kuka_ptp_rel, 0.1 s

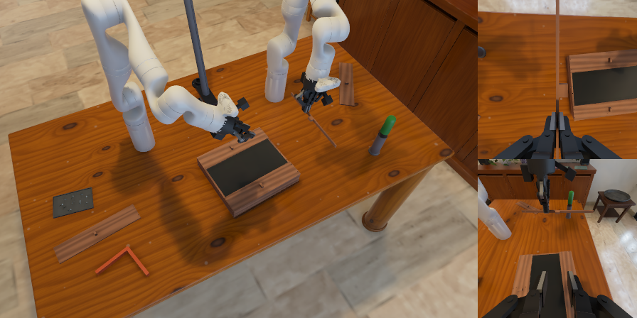R joints 10 15 0 99 -50 66 101, 449 -39 1108, 0 71 -70, 100 0 1, 30. L joints -12 9 -28 101 0 70 -15, 405 233 1053, 0 -7 -100, -1 -100 7, 3. Camera 1078 -391 1966, -51 27 -82, 45 89 1

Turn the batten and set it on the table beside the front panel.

L: PTP_REL {A1 -1.20, A2 0.15, A3 -1.11, A4 1.01, A5 -4.73, A6 -2.19, A7 1.94}
L: GRIP(0.0)
